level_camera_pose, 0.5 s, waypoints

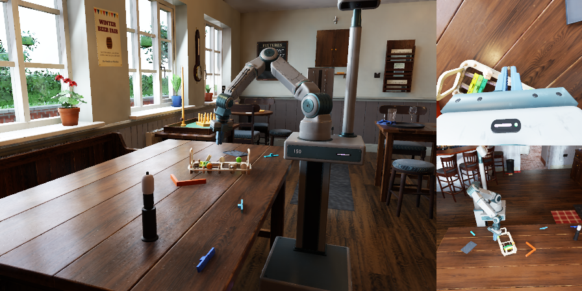R 5 319 1715, -12 96 23, 88 0 47, 6. Base. Camera 444, 0 19 98, 100 0 0
R501580679488596523588500547006 B500500500

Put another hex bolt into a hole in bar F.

R497583665463591518545500589004
